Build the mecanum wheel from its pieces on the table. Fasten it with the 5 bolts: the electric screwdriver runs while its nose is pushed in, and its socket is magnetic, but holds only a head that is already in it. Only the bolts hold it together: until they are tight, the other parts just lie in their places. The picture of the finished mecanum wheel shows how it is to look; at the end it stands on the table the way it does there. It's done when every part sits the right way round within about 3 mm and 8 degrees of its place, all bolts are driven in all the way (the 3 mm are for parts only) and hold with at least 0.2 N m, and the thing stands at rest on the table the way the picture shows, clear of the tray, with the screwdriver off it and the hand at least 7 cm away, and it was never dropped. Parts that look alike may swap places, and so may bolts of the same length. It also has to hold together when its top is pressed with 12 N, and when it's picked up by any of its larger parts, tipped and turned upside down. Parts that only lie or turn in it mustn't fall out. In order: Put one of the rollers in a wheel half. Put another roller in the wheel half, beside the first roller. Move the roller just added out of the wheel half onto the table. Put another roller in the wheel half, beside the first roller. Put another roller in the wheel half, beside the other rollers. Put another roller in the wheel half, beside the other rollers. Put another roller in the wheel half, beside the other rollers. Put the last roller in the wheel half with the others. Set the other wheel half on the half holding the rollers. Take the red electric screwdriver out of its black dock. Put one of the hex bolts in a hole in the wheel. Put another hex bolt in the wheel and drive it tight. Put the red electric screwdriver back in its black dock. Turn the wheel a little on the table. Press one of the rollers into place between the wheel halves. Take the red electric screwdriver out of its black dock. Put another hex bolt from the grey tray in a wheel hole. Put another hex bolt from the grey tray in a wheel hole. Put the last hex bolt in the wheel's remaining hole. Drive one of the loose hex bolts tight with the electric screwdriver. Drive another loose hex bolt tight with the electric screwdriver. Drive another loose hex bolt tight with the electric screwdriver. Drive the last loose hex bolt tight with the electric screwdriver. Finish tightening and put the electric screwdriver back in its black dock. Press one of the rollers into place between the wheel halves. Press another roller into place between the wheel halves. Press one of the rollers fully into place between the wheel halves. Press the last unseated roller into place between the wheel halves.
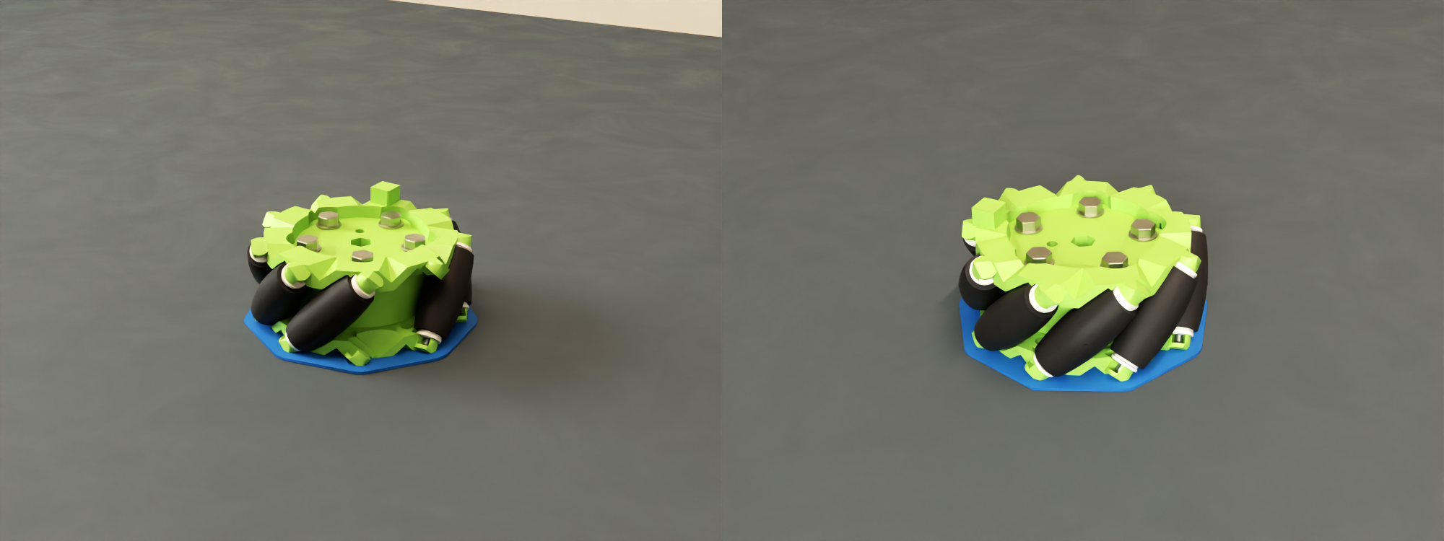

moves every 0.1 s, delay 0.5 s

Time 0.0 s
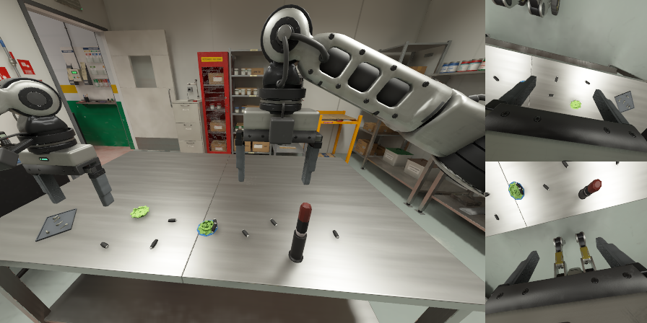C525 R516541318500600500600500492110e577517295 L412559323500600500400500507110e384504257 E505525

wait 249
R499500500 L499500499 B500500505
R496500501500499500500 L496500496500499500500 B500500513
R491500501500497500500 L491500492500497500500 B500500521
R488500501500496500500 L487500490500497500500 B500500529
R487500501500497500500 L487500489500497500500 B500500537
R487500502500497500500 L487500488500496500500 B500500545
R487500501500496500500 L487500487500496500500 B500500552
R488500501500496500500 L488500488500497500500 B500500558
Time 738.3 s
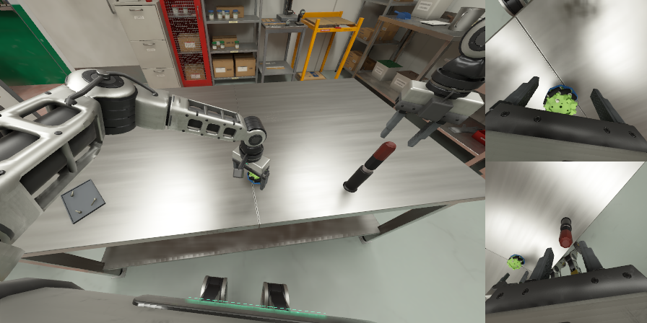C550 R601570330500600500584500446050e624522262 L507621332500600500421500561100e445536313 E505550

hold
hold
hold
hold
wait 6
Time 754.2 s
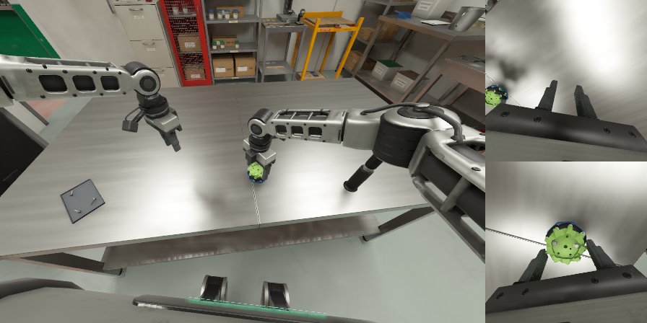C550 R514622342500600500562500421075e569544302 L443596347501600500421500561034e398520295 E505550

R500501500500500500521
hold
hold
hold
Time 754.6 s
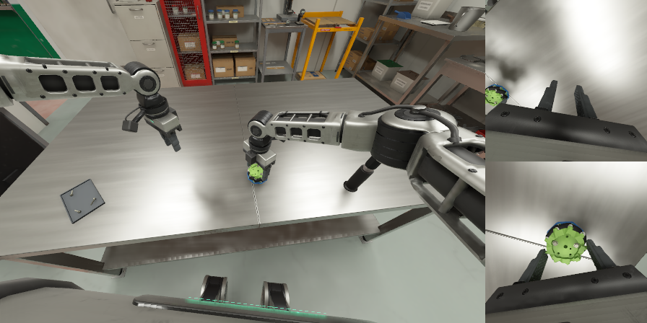C550 R514624342501600500562500421075e569544302 L443596347501600500421500561034e398520295 E505550

hold
hold
hold
hold
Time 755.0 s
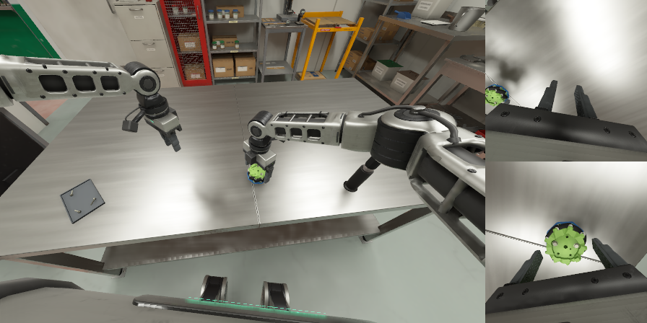C550 R514624342501600500562500421096e569545302 L443596347501600500421500561034e398520295 E505550

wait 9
L500500500500500500503
L503502499498497501500
L507504498495494501491
L515508496491488501500
L521511495488483500495
L528514494484478499500
L534516493481474498494
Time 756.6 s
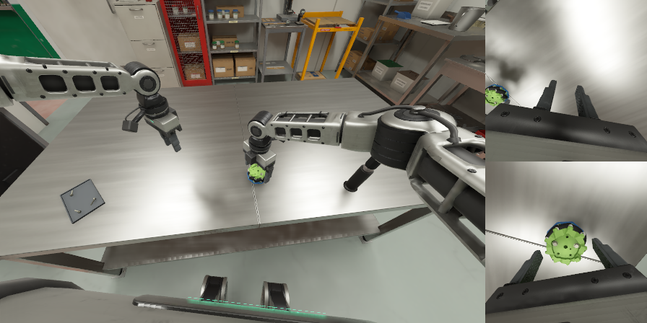C550 R514624342501600500562500421096e569545302 L443596347500600500421500561037e398520295 E505550

L538517492479472496500
L540516493480472494494
L541515493481472491500
L541514494483471488497e514525503
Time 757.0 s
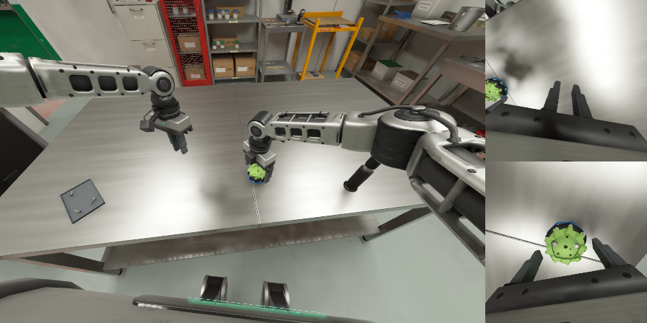C550 R514624342501600500562500421096e569545302 L451599345501599485410508543023e404522300 E505550

L541514496484471486500
L540514498486472485494
L536514499489475486500
L530511500492479487500
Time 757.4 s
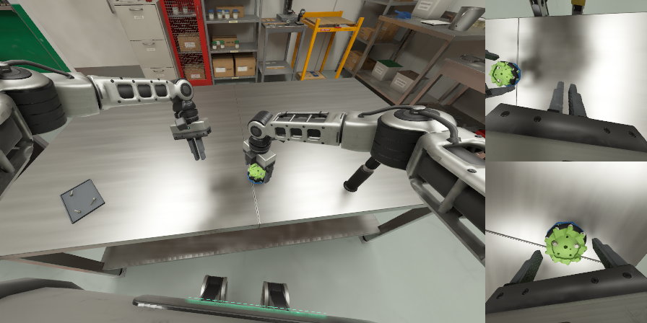C550 R514624342501600500562500421096e569545302 L467606342520589460402521499011e417532307 E505550

L521507500495484490500
L513504501497490493500e492515494
L507501501499495496500
hold
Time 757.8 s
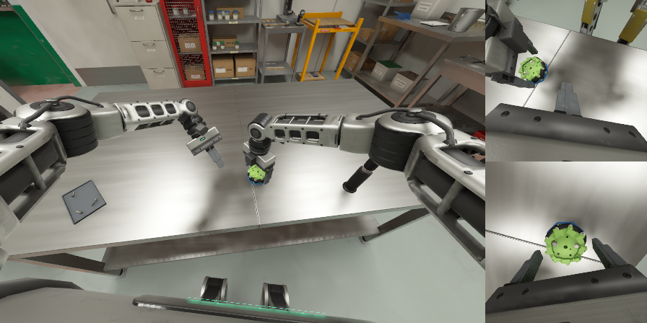C550 R514626342501600500562500421096e568545302 L486615340558570457421535450000e421548306 E505550

hold
hold
hold
hold
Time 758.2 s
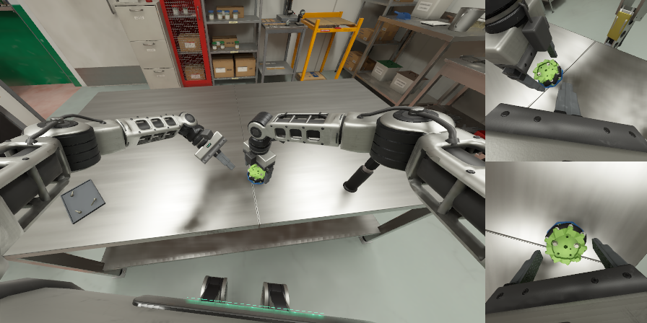C550 R514624342501600500562500421096e569544302 L493615341571560464434540436000e420551304 E505550

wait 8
R500496500
R500492500
R500488500500496500500
R500487499499492500500
R500487499499484499500
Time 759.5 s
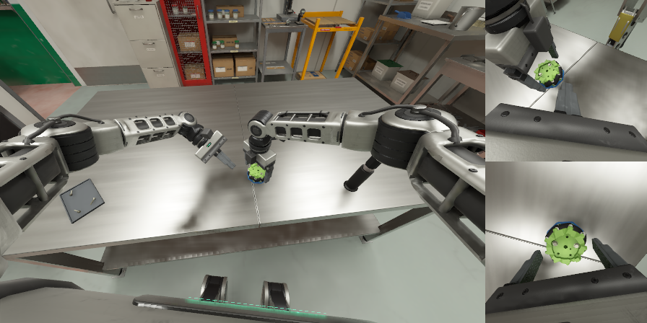C550 R514623342501600500562500421096e569544302 L493615341572560465435540436000e419552304 E505550

R500489499499477499503
R500494500499470498500e497493501
R501498500498465498494
R501499500499463497500
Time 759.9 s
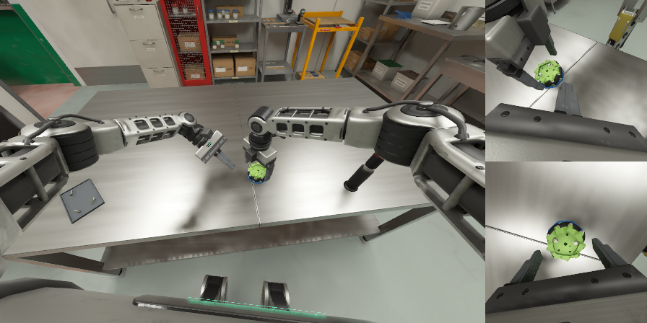C550 R514620342501600500565499424096e570543302 L493615341572560465435540436000e419552304 E505550

R501499500499463497500
R501499500500463497500
R501500500500463497500e498494501
R501499501500463497500
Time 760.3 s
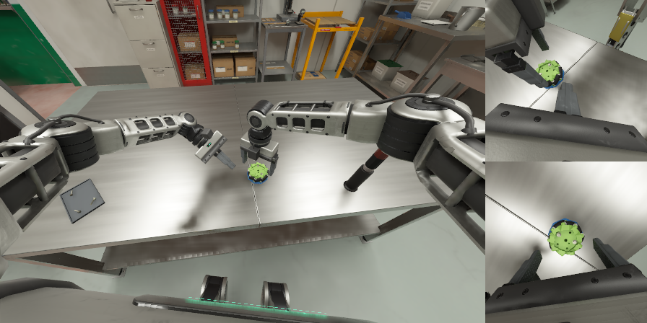C550 R515616342503600499588497453099e570540303 L493615341572560465435540436000e419553304 E505550

R500498501501463498497
R500499501501463498500
R501500501501463497500
R501499501502463498500e504493500
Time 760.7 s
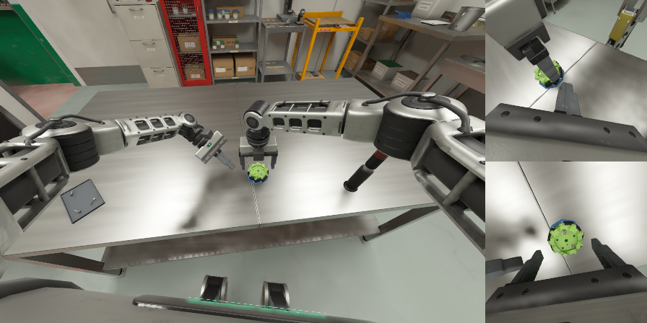C550 R515616342507600501600493506093e568540303 L493615341572560465435540436000e419552304 E505550

R500499501502463498500
R500499501502464499500
R499501500502465499503
R499503501502470499500
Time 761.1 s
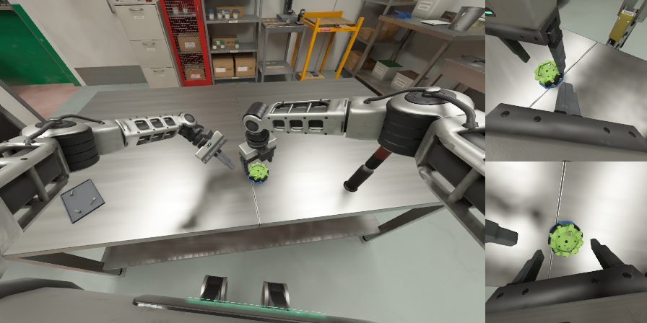C550 R515615342509599507577488563090e569538303 L493615341572560465435540436000e419552304 E505550

R499506500502476499495
R499510500501484500500
R499511500501491500500
R500510500e498502501
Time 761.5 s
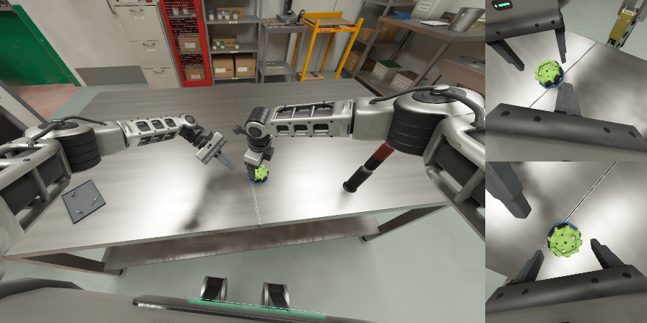C550 R515616342506599514539485591092e571537303 L493616341572560465435540436000e420553304 E505550

R499507500
R499503500
hold
hold
